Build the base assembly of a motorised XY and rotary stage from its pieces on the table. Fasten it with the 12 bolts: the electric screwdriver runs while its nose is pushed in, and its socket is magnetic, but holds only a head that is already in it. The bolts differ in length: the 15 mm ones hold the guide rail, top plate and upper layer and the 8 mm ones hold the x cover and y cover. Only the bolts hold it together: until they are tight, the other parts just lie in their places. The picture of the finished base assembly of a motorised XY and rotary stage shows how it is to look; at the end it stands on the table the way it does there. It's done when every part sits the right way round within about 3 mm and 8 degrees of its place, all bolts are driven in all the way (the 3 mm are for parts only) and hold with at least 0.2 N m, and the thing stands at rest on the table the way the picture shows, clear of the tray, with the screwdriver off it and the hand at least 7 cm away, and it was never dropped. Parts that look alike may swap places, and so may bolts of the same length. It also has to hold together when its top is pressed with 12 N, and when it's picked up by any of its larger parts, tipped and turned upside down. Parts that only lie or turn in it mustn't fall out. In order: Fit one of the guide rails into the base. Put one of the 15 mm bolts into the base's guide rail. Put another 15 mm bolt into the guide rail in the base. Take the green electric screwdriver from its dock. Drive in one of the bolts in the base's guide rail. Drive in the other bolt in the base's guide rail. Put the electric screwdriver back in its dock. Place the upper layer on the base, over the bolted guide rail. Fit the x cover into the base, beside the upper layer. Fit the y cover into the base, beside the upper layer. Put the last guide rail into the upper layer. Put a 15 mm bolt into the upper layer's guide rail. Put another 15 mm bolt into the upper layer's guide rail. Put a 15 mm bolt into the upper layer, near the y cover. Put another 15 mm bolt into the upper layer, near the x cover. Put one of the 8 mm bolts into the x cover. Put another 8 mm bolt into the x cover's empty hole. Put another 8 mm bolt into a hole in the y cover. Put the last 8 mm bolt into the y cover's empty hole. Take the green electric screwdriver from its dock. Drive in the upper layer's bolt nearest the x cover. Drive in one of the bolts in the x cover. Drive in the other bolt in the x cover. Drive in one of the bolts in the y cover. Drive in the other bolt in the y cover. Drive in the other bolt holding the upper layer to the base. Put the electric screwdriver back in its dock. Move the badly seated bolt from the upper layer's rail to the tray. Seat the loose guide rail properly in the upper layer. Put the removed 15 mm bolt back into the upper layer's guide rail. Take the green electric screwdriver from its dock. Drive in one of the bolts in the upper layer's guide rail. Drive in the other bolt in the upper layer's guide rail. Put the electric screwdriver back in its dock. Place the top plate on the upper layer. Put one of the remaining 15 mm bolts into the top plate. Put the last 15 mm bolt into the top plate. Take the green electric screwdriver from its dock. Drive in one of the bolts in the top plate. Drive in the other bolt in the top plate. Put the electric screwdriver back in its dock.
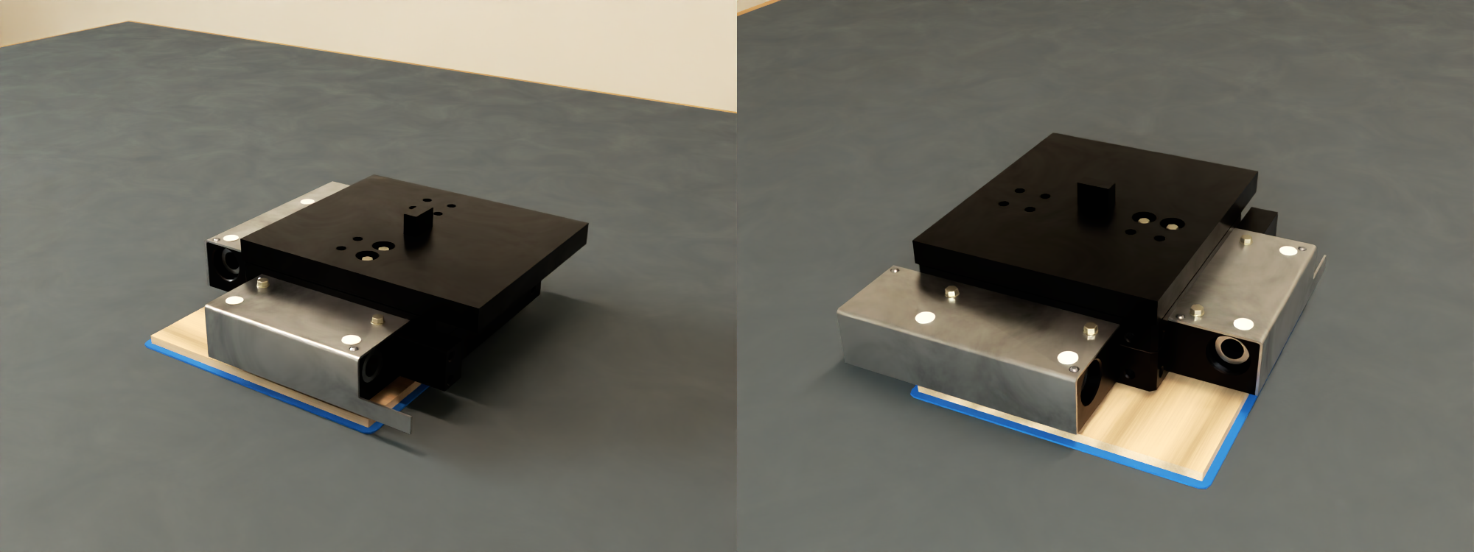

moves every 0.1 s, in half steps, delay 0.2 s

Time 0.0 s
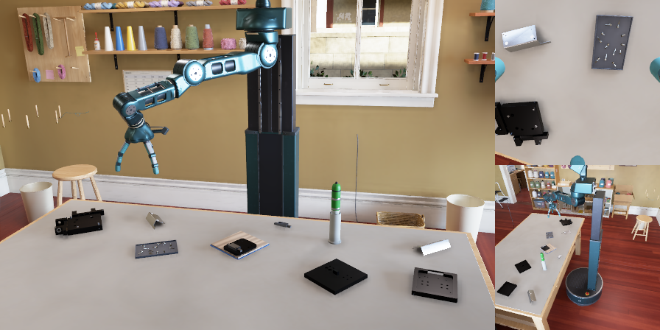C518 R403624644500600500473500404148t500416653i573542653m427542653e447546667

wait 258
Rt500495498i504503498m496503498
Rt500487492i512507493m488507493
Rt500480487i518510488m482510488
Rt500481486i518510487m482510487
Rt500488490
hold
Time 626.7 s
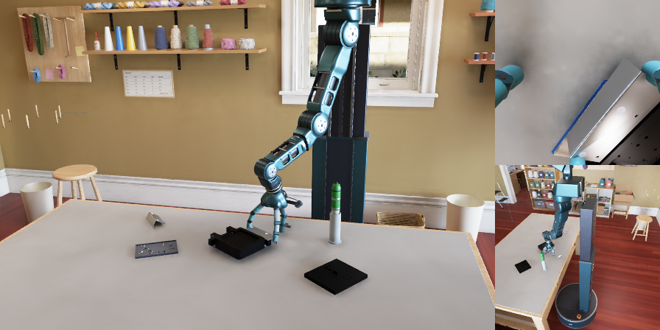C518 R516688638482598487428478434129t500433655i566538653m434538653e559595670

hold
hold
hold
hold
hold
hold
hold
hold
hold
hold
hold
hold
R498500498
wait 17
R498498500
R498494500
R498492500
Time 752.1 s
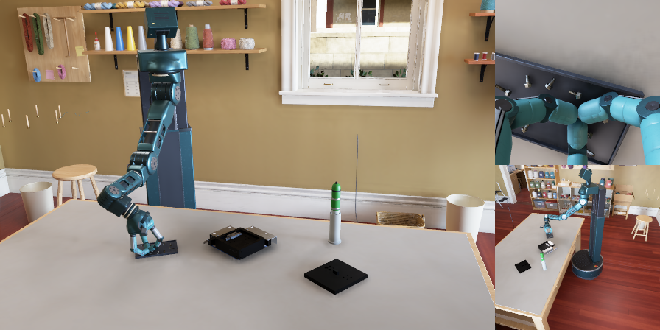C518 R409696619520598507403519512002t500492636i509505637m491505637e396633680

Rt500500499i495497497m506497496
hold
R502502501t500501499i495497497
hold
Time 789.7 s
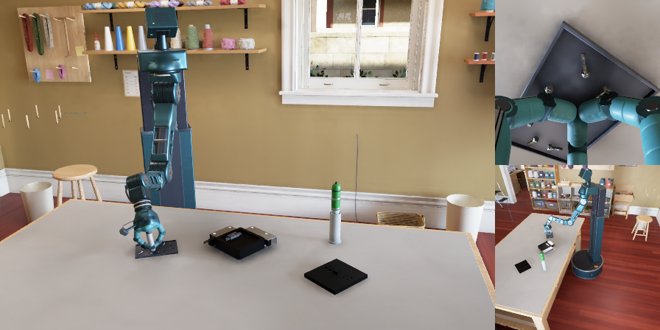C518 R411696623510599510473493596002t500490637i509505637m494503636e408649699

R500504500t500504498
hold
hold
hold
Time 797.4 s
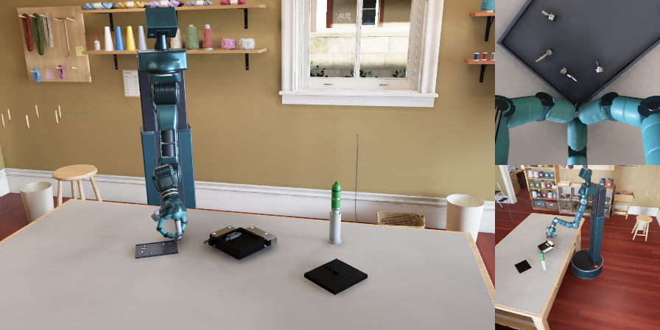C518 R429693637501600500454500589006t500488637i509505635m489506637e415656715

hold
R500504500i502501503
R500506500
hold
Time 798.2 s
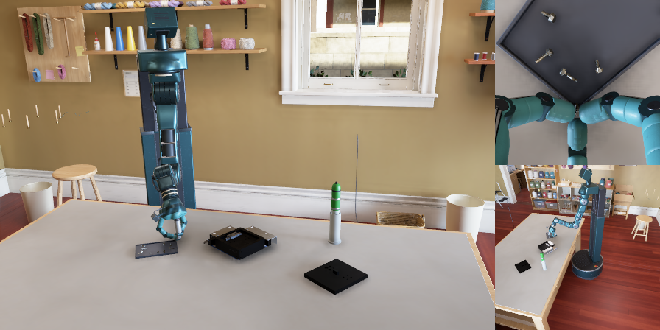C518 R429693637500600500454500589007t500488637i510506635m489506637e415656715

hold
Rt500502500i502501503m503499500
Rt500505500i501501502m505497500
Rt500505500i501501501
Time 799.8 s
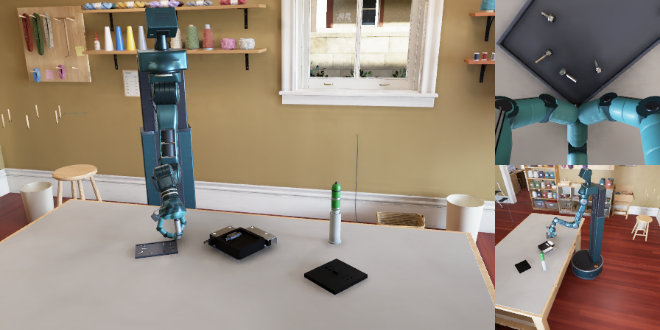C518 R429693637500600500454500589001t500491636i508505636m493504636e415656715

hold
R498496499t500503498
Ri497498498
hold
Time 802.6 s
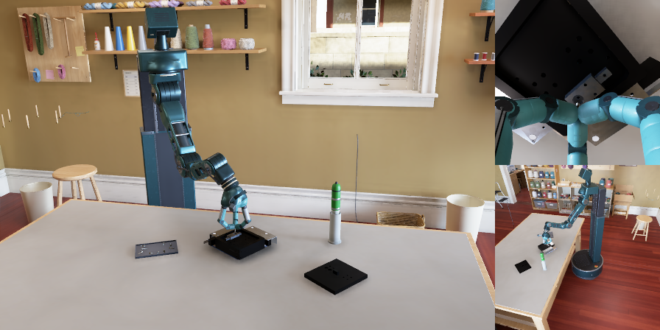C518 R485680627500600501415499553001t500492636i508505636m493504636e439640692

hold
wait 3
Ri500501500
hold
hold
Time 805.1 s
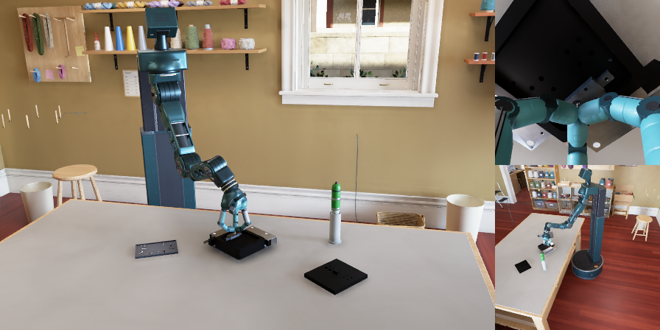C518 R485683627500600501416500554001t500492636i509505636m493504636e439640693

Ri499501500
Ri499501500
Ri499501500
R500502500i499501500
Ri499501500
R500502500i499501500
R500502500
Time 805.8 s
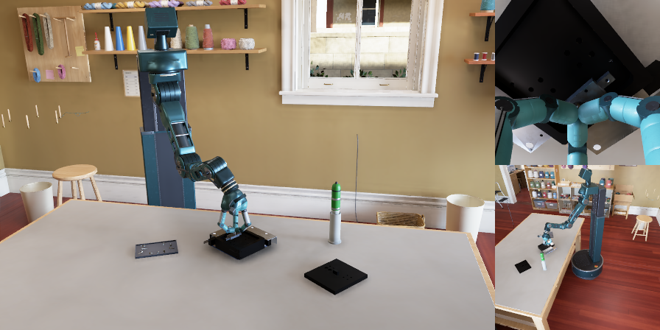C518 R485683627500600501416500554001t500492636i509505636m493504636e439640693

hold
hold
hold
hold
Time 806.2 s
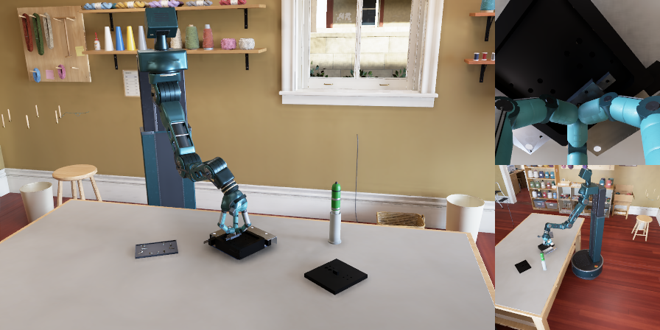C518 R485684627500600501416500553000t500492636i509505636m493504636e439640693

hold
hold
R500502500
R498504499
hold
R498502499
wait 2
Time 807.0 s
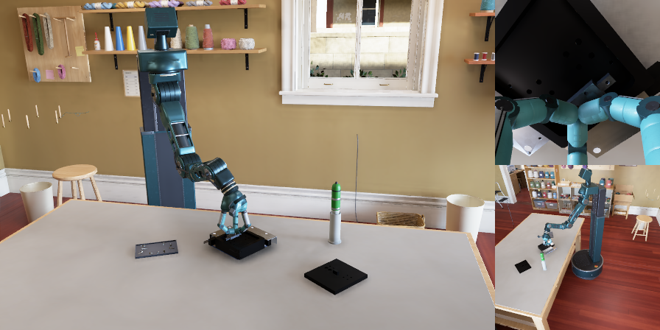C518 R485684627500600501416500554000t500492636i509505636m494504636e439641693

Rt500499500m499500500
Rt500498500i501500501m497501500
Rt500497500
Ri501501501m497502500
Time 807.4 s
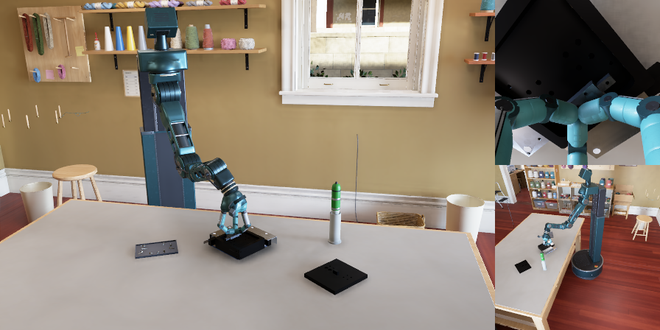C518 R485684627500600501416500554001t500492636i509505636m494504636e439641693

hold
hold
hold
hold
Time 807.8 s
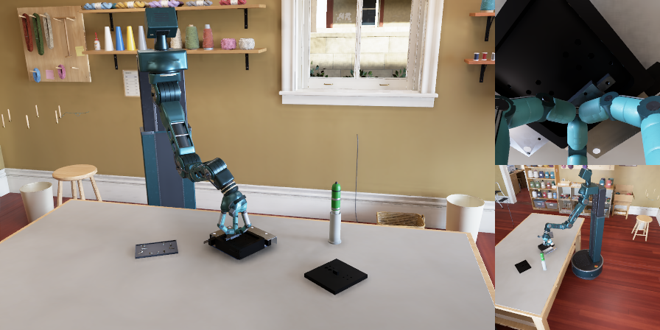C518 R485684627500600501416500553005t500489636i509505636m490506636e439641693

R502500501
hold
R499500502
hold
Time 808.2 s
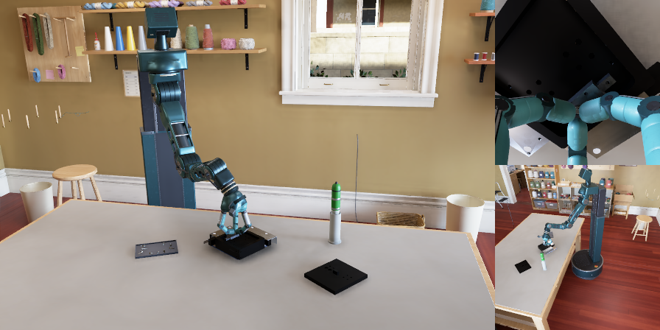C518 R485684627500600501416500553006t500489636i510506636m490506636e439641693

hold
R501500498t500498500i502501500m498501500
hold
hold
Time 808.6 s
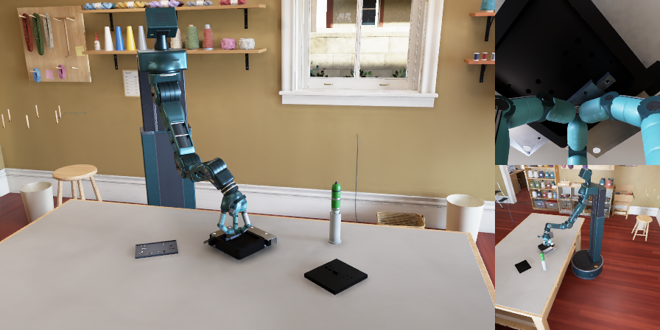C518 R485684627500600501416500553006t500489636i510506636m490506636e439641693

hold
R499498502t500499500i501501500
R499496502
R500492500t500498500i502501500m498501500
R500488500t500498500
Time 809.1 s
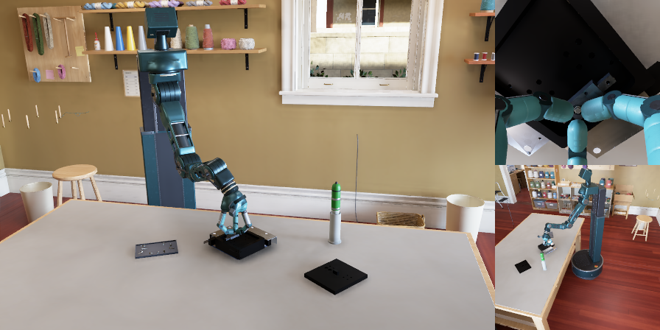C518 R485684627500600501416500553010t500486636i512507636m488507636e439641693

R501486498t500496500i504502500m496502500
R498488499
R498490499
hold
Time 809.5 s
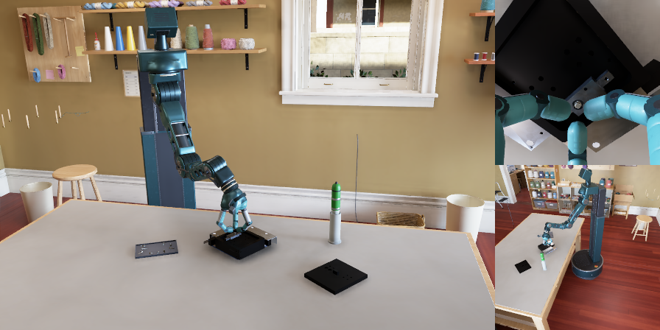C518 R485682627500600500415500553017t500483636i514508636m485508636e439640693

hold
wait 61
R494492500499498502500
R484482499
R459484495497494501500
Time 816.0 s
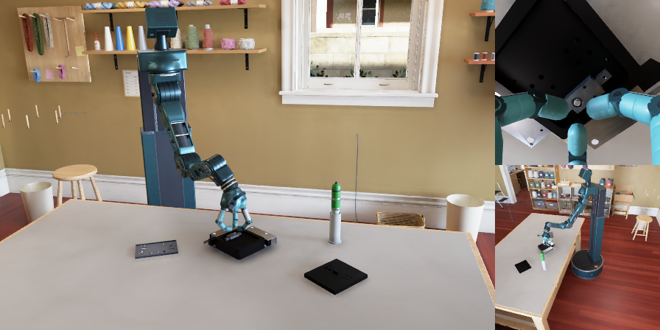C518 R485681627500600501416500553020t500482636i516509637m484509636e439640692

R431498492497488501500
R411508490497484503500
R401510487497482503500
R399512488497482503500
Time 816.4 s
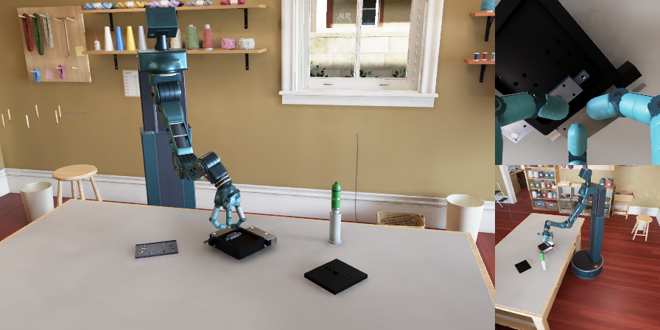C518 R477679626499600499413500550020t500482636i516509637m484509636e435642692

R399512488496482505500
R399512488496482505500
R399510486496482505500
R399512486496482505500
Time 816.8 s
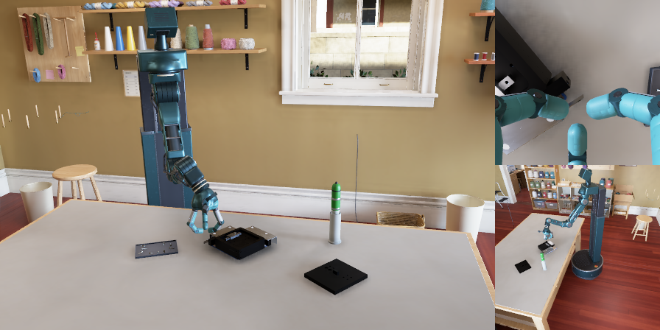C518 R456681624497600496408499538020t500482636i516509637m484509636e425645693

R401512487498482506500
R399512486499482504500
R399510486497482503500
R399510486496482505500
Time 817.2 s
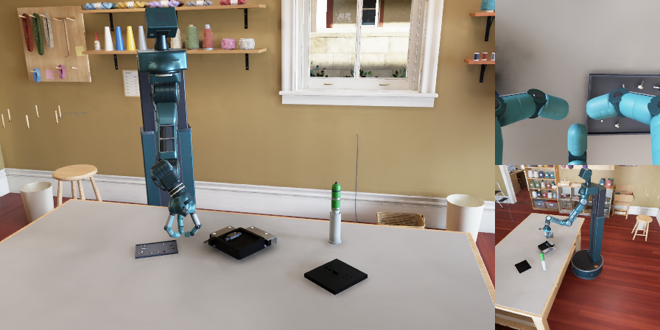C518 R435684621495600493403497526020t500482636i516509637m484509636e417645692

R399510486496482505500
R408512487496484505500
R419518490497486503500
R441524493497490503500
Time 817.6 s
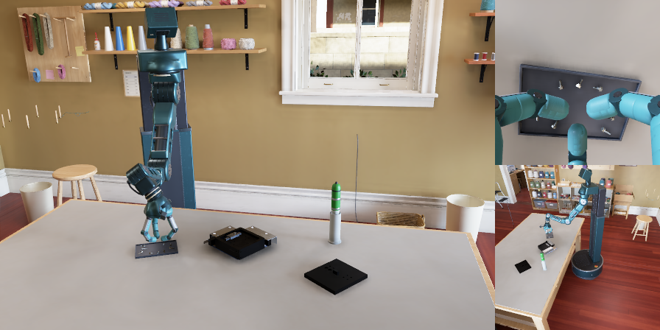C518 R415686618493599489401495513020t500482636i516509637m484509636e407643690

R468530496499494502500
R490524499
R498512499
hold
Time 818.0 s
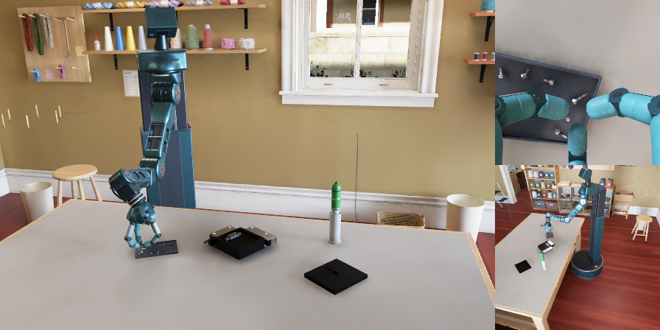C518 R402691616493599487400493505020t500482636i516509637m484509636e402642689

hold
hold
hold
hold
hold
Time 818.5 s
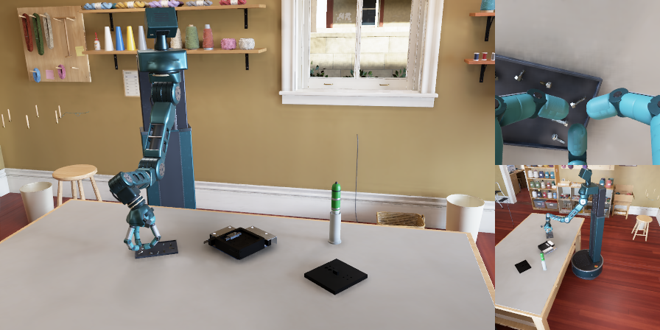C518 R402692616492599487400493505020t500482636i516509637m484509636e402642689

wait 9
Rt500502500i499499500m501500500
R500502500500502500500t500505500i496497500m504498500
R501508503500504500500
R501512503500506500500t500501499i499499499m501500499
R502514501t500502499i496498498m503498498
R501512498500504500500t500503498i496498497m504498497
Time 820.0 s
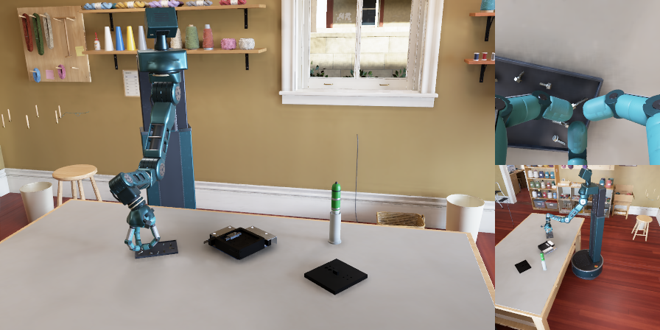C518 R402693616492599487400493507012t500486636i513507637m487508636e402642689

R501512498m504498498
R500508500
Rt500498502i502501503m499501503
Ri502501503m498501503
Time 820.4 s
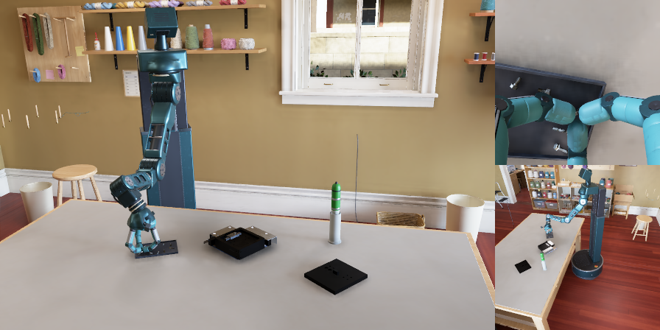C518 R402696616492599488401493510005t500489634i509505634m490506634e402642689

Ri502501502
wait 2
R500502500
hold
R500504500
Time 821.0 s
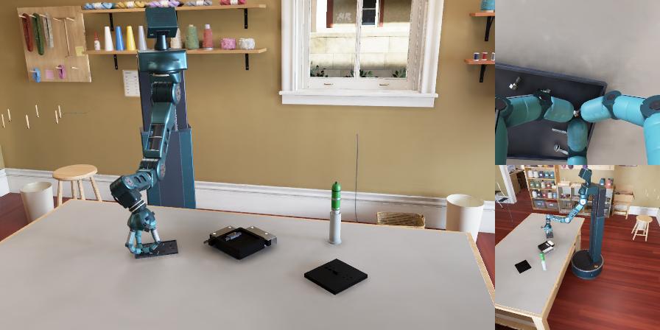C518 R402696616492599488401493509009t500487636i511506636m489507636e402642690

hold
hold
Rt500503500i498499501m503498500
R500502500t500505500i496498501m504498500
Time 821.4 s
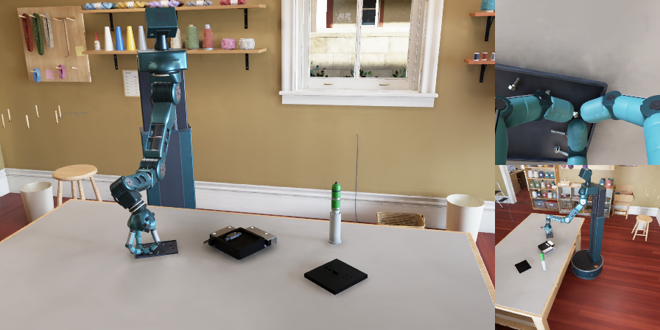C518 R402696616492599488401493509009t500487636i511506636m489507636e402642690

Rt500505500m504497500
Rt500499500i496498501m504497500
Rt500499500i496498501m500500499
R500506500t500502499i499500500m502499498
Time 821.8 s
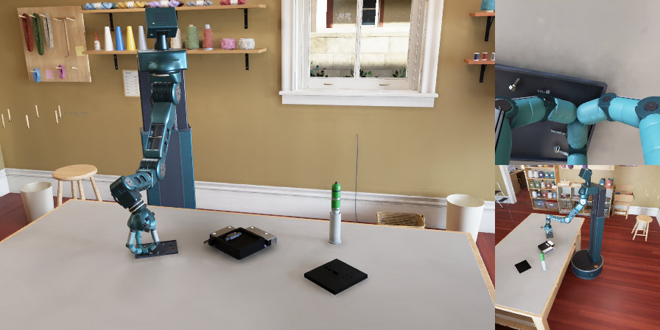C518 R402696616492599487401493509002t500490637i507504636m491505637e402642690

Rt500505498i498499498m505497496
Rt500505497i498499498
hold
hold
hold
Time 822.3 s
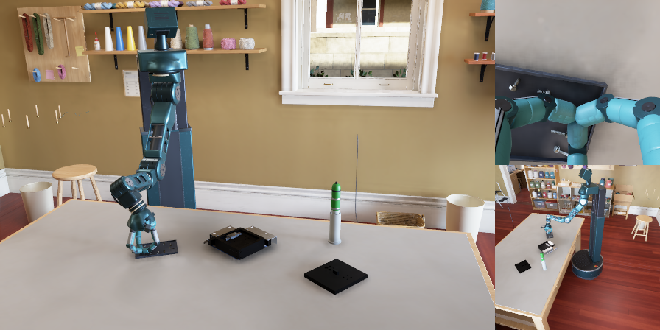C518 R402696616492599487401493509001t500490637i506503635m492505637e402642689

hold
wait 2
R500498500
R500494500t500503498
R500490500m505497496
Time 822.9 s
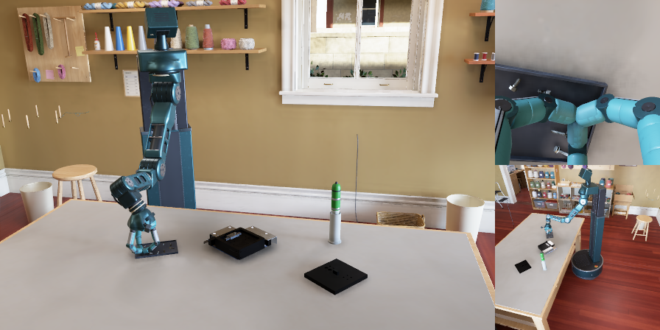C518 R402696616492599487401493509000t500491636i506503635m492505637e402642689

R500488500
hold
hold
hold
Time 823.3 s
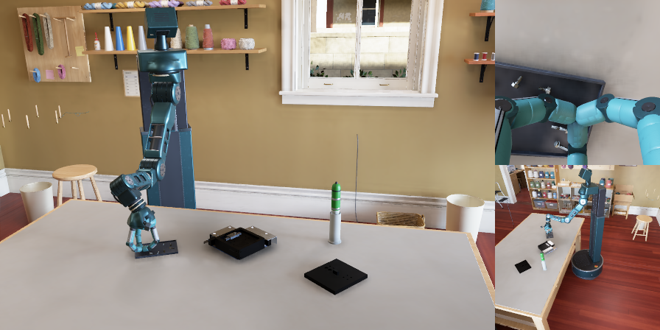C518 R402694616492599488401493510000t500491636i506503635m492505637e402642689

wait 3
Ri497499498
R500496500
R500488500503504499500
R500484500504510495500
R500490500505520491500
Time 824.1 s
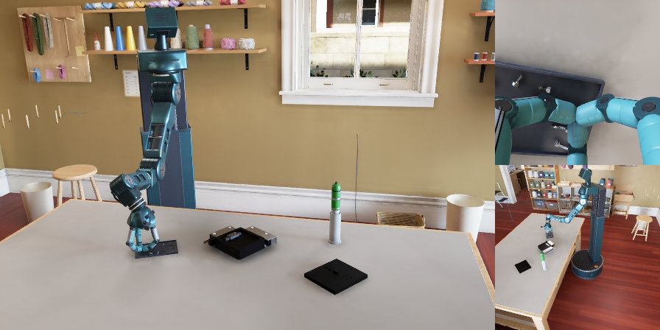C518 R402694616492599488401493509000t500491636i506503635m492505637e402642689

R500498500508526488500
R499502497509530486500
R499502497509532484500
R498504499509532484500
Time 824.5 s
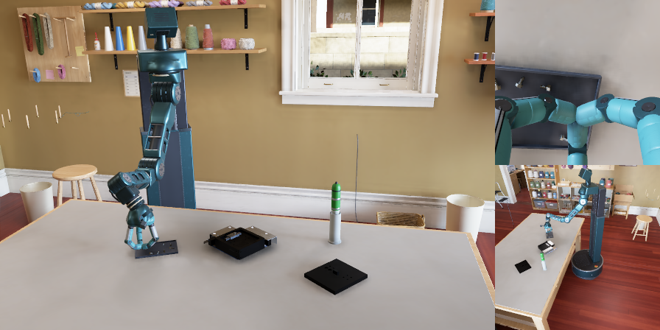C518 R402692616496600492402498521000t500491636i506503635m492505637e401642689

R498504499511532485500
R500504500511532485500t500503499
R501502498509532484500i497499498
R500504500509532486500i497499498
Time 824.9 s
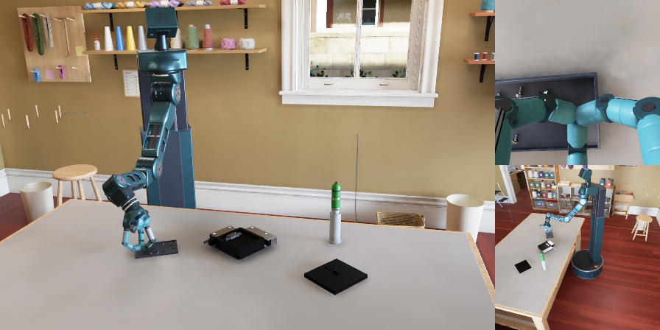C518 R402693616506600499410506543000t500491636i506503635m492505637e399641688

R498504499509530486500i497499498
R500504500509528486500i497499498
R500502500508526488500i497499498m506498496
R499502502507520492500i497499498m506498496
